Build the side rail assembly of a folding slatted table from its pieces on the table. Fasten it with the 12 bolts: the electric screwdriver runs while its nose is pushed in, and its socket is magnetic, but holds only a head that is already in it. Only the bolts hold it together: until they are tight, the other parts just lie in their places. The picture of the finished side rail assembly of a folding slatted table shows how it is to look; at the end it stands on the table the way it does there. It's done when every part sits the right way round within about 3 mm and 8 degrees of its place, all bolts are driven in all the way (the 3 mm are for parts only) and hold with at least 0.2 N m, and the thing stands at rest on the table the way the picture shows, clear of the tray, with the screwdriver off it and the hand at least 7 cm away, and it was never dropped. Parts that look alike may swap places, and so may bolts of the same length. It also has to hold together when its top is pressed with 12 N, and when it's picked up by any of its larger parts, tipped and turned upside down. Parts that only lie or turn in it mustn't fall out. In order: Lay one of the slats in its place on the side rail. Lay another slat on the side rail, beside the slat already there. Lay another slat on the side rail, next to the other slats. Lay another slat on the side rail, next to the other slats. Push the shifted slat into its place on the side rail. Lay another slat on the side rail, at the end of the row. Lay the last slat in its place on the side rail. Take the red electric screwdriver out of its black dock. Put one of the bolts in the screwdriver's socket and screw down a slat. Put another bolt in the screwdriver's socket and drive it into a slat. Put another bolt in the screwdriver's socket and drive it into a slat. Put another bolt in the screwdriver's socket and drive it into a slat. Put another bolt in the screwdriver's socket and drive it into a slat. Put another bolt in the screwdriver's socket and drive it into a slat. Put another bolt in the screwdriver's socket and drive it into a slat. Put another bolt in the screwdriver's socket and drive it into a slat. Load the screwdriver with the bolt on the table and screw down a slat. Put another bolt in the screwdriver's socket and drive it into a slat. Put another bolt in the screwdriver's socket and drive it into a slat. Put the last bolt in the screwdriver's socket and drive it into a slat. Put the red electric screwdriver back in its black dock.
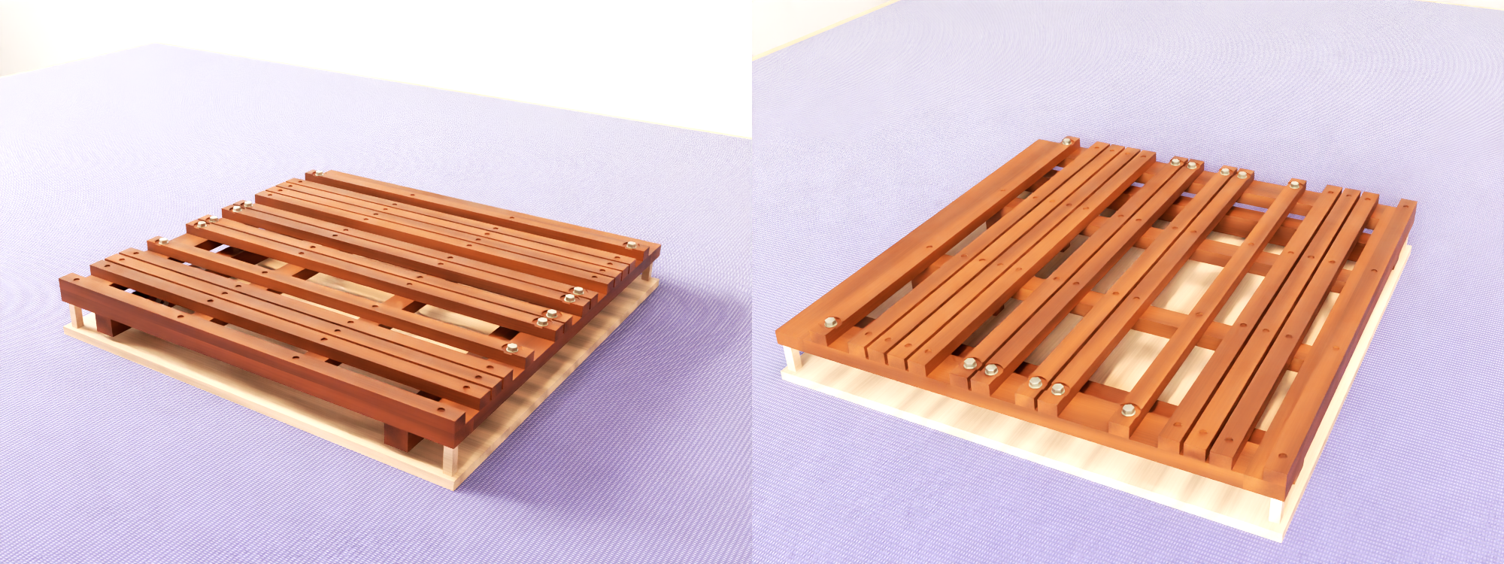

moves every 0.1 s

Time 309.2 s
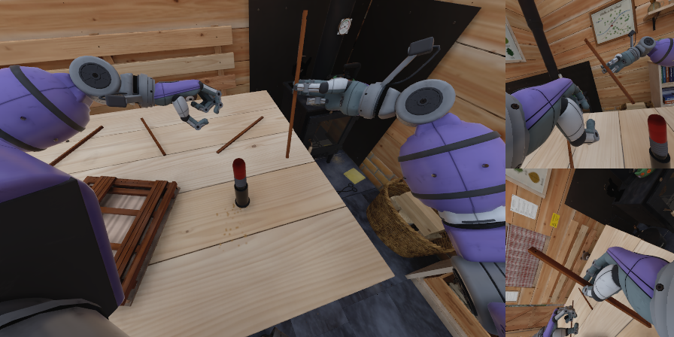C551 R523548349401499515513543590007t516538624i523560625m506560625r490543556e582572253 L471566344555583496432543441012t517472606i517433608m506457574r490459566e377543278 E524551

B495507505
B492511507
B488515509
B485519512
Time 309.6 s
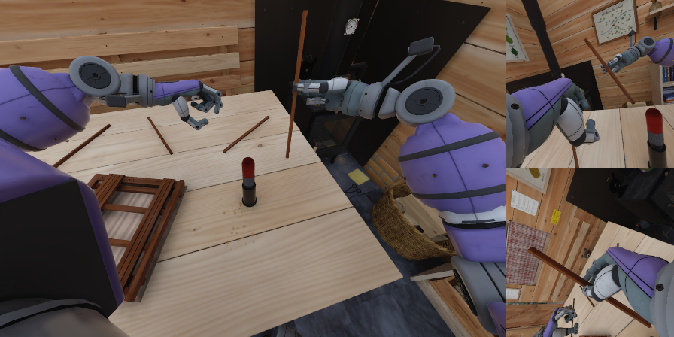C551 R529546343401499513512543590007t516538624i523560625m506560625r490543556e590570248 L477563338555583497433543440012t517472606i517433608m506457574r490459566e385541270 E524551

B483523514
B481526516
Rt502509497 B479529518
B476531520
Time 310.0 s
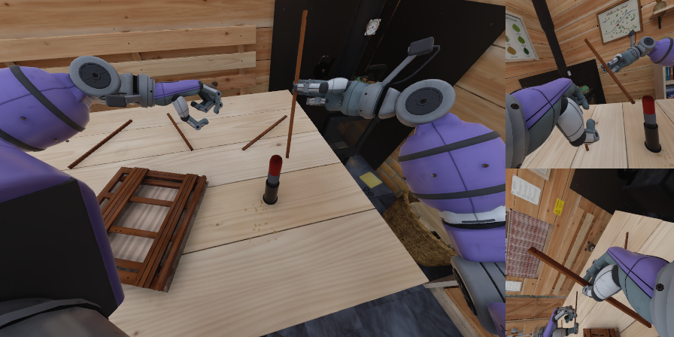C551 R525543344401499513511543590007t516538624i523561625m506560625r490543556e586567249 L473561338555583497433543440012t517472606i517433608m506457574r490459566e381539271 E524551

B474533520
B473535522
B472537523
B471538524
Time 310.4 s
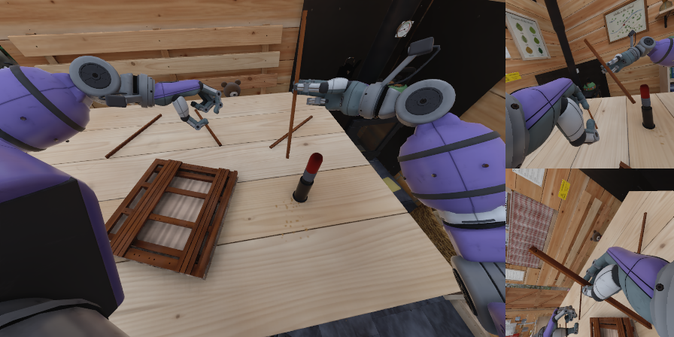C551 R526546348401499514513543590007t516538624i523561625m506560625r490543556e583570253 L475564343555583497432543441012t517472606i517433608m506457574r490459566e379542276 E524551

B470539524
B470539525
B470539525
Rt501509497 L500500500 B471538524
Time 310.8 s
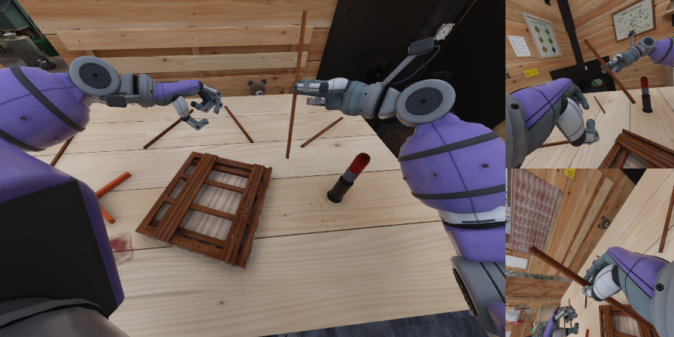C551 R526544351401499513511543590007t516538624i523561625m506560625r490543556e588569257 L474562345556583498433543439012t517472606i517433608m506457574r490459566e383540277 E524551

B471538523
B472536522
B474534521
B476532520
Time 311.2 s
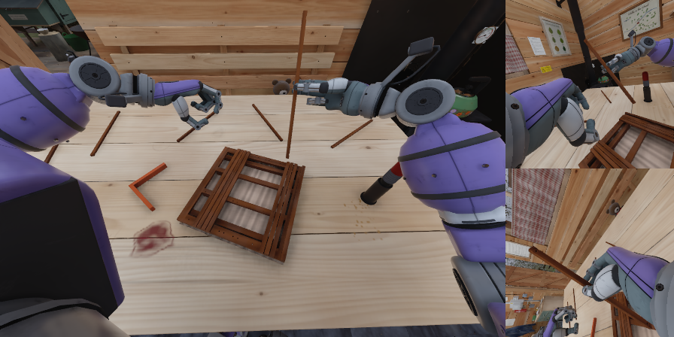C551 R522550349401499513511543590007t516538624i523561625m506560625r490543556e583574255 L470568344556583497433543440012t517472606i517433608m506457574r490459566e379546277 E524551

B477530519
B479526517
B482524515
B485520513
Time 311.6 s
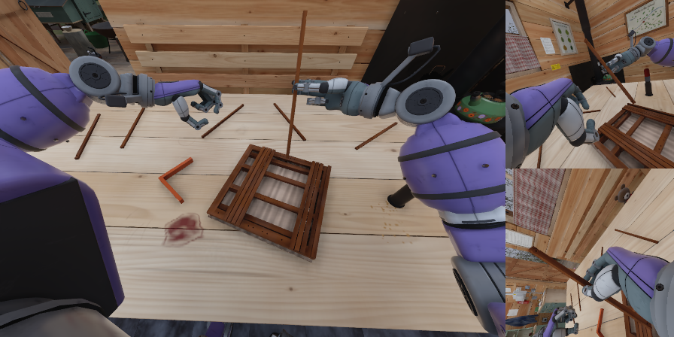C551 R523545348401499513511542590007t516538624i523561625m506560625r490543556e585570254 L472563343556583498433543440012t517472606i517433608m506457574r490459566e380541275 E524551

B488516510
B490513508
B493509506
B496505503
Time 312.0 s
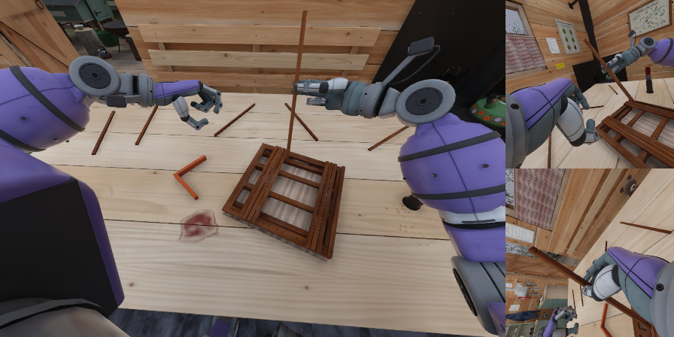C552 R527547346401499513511542590007t516538624i523561625m506560625r490543556e588572252 L475565341556583498433543440012t517472606i517433608m506457574r490459566e383543273 E524551

hold
hold
hold
hold
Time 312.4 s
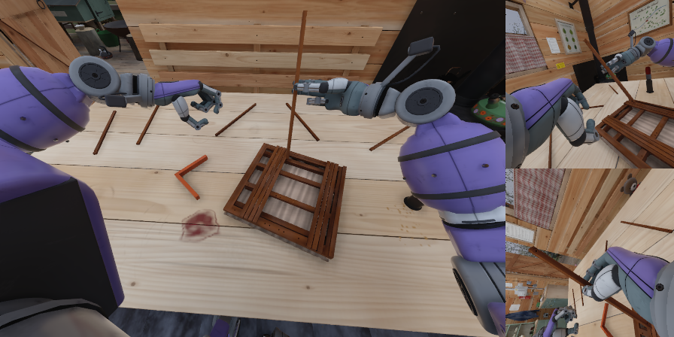C551 R525546346401499514512543590007t516538624i523561625m506560625r490543556e585570251 L473564341555583497432543440012t517472606i517433608m506457574r490459566e381542274 E524551

hold
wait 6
Rt500509497
hold
hold
